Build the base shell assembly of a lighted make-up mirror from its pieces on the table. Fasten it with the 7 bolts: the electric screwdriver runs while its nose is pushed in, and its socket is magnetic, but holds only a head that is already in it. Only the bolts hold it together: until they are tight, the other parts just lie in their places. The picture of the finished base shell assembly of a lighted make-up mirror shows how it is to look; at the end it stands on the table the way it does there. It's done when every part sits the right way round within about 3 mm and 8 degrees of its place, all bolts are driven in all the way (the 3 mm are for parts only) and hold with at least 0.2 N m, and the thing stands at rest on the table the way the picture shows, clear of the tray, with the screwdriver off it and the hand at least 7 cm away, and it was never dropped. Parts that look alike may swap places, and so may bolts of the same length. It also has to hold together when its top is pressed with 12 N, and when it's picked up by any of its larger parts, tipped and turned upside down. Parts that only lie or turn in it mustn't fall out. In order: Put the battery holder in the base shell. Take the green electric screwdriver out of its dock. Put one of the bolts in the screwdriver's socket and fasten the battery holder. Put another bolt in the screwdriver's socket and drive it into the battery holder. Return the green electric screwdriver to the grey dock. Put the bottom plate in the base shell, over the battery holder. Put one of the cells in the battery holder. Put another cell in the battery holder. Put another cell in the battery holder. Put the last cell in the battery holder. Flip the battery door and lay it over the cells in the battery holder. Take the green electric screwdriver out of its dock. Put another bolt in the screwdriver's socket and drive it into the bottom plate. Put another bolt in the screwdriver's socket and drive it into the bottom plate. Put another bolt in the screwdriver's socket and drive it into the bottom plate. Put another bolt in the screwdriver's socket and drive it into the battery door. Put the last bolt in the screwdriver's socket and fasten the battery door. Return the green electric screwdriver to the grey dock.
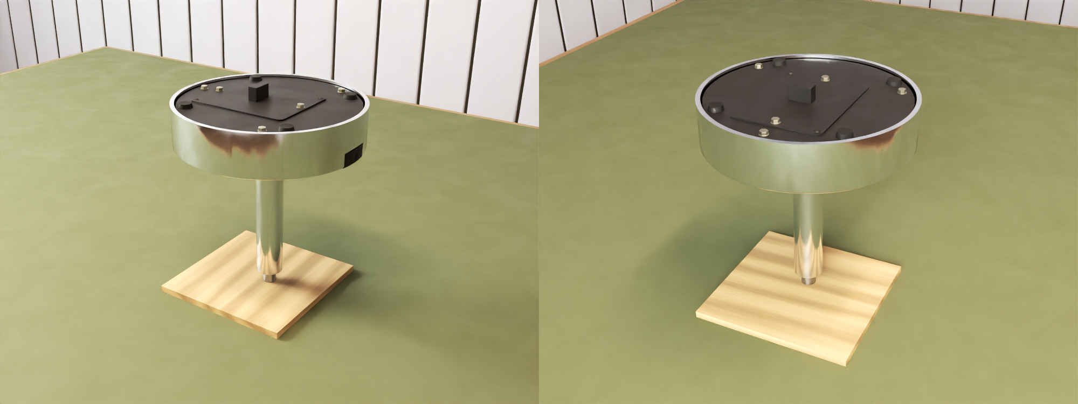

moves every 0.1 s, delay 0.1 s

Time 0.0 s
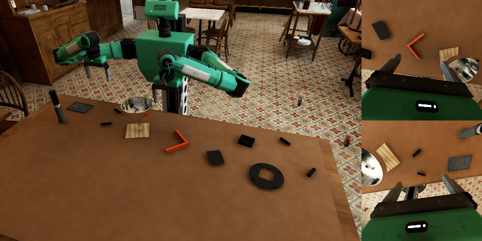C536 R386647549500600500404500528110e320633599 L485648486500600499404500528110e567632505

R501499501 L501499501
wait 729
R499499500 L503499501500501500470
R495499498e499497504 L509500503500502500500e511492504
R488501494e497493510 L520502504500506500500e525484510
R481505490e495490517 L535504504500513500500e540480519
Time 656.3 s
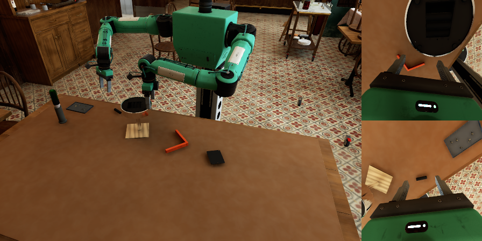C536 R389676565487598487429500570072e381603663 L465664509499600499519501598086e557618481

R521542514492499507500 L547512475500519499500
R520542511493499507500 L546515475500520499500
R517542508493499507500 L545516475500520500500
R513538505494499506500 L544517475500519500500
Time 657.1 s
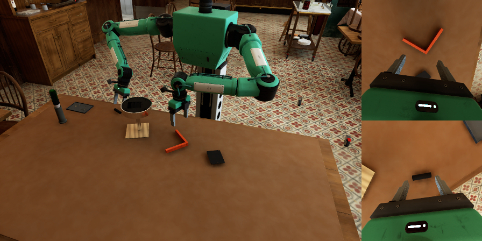C536 R398708570473592471427500568072e381612661 L505678486499600499572501569086e598620478

R497512496 L544521477500520500500
R498506498 L543522477500520500500
L543524478500519500500
L542525478500519500500
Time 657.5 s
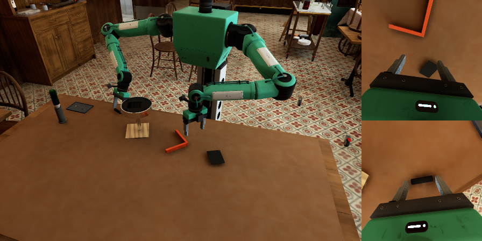C536 R397712569473592471427500568072e381614659 L521687478500600500588500548086e616620482

R501499500 L541526478500519500500
L538526479499518500500
L534525481499516500500e520498508
L525519486500511500500
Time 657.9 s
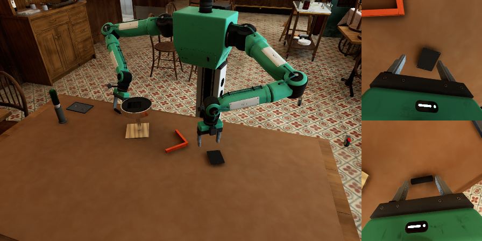C536 R398712569473592471427500568072e381614659 L538699468500600500597500523086e628620486

L515511491500505500500
L507505496
L503501499
hold
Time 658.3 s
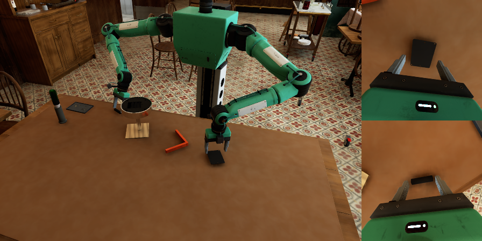C536 R398712569473592471427500568072e381614659 L544703465500600500599500515086e630620487

hold
hold
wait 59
R500499501499500501500
R500500501498500502500
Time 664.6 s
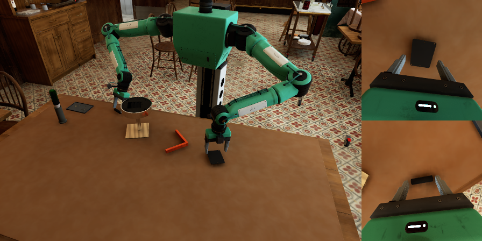C536 R397712569472592471427500568072e381614659 L544703465500600500599500516086e630620487

R500500501
R500500500
hold
hold
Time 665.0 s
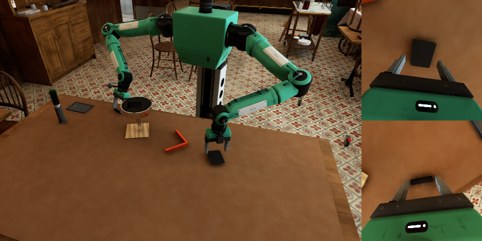C536 R397712569471591470427499568072e381614659 L544703465500600500599500516086e630620487

R501499501500500500460
R501499501500500500460
R501499501500500500460
R500499501500500500490
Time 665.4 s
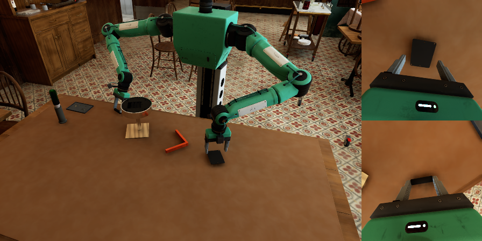C536 R397712569471591470427499568059e381614659 L544703465500600500599500516086e630620487

R500499500500500500490
R500499500500500500490
hold
R501499501
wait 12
R501497500
R501490500
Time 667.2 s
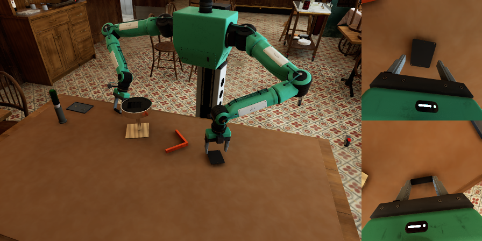C536 R397712569471591470427500568059e381614659 L544703465500600500599500516086e630620487

R500484500
R500482501
R501485501
R501492500
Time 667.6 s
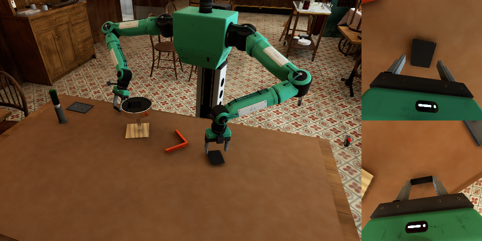C536 R397706569471591470427500568059e382611662 L544703465500600500599500516086e630620487

hold
hold
hold
hold
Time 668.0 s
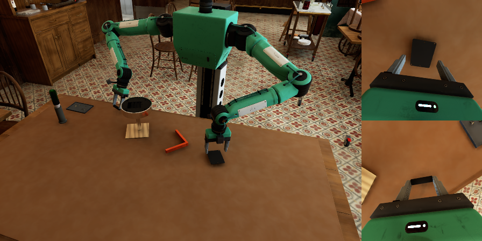C536 R397705569471591470427500568059e382611662 L544703465500600500599500516086e630620487

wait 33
R501495500499501500500
R502489499498504499500
R503483498497511496500
R504479496495519492500
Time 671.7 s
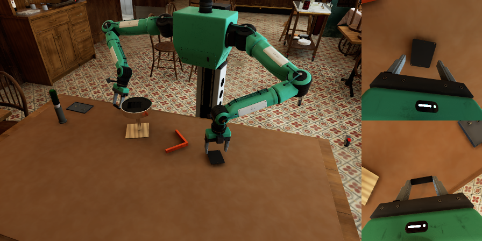C536 R398700568472591470435505576059e382610662 L544703465500600500599500516086e630620487

R504477495494526489500
R505477494493529488500
R505477494493531487500
R506478493493532487500
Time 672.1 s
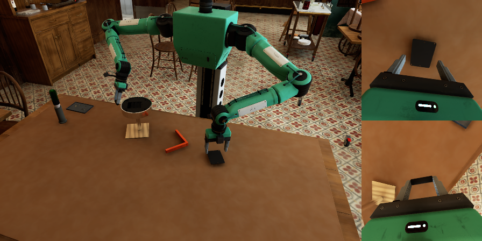C536 R400692566475593472470520593059e382609663 L544703465500600500599500516086e630620487

R506478492493532488500e497497493
R508478491494531488500
R508477490494531488500
R509478490495532488500
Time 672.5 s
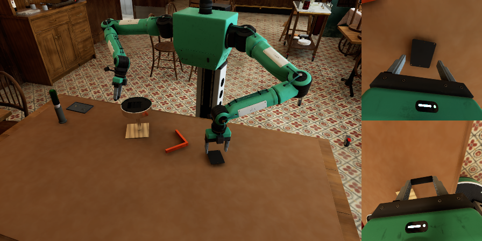C536 R402683562480594474519530593059e381608660 L544703465500600500599500516086e630621487

R509479489495532489500
R510480488495532489500
R510481487495533489500
R509481486496533489500
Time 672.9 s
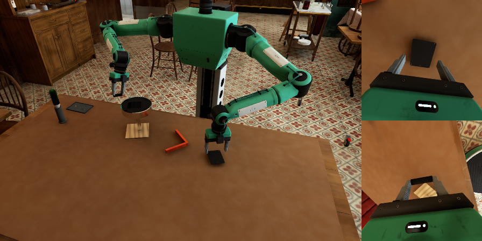C536 R406674557483596476565529570059e379609655 L544703465500600500599500516086e630621487

R510482485496532489500
R511483485496532490500
R511484485497533490500
R511484484497533490500
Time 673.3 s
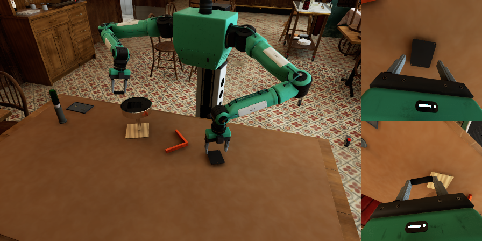C536 R410667550487597478594519529059e378611646 L544703465500600500599500516086e630621487

R511485483497533490500
R512486482498533490500e499503473
R512488481498533490500
R513490481498533491500
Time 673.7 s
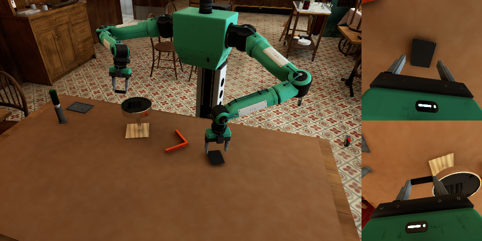C536 R415661542491598480598505481059e378613636 L544703465500600499599500516086e630620487

R513492481499533491500
R514492481499533491500
R515494481500533491500
R515498481500533491500
